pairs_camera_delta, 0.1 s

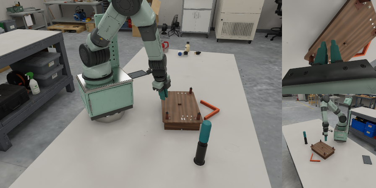R 125 13 1044, 20 74 64, 62 -60 50, 14. Camera 697, -2 -85 -52

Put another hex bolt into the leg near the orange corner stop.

position x=-9 y=-21 z=+47 rotation rx=+6.6 ry=-16.1 rz=-10.9
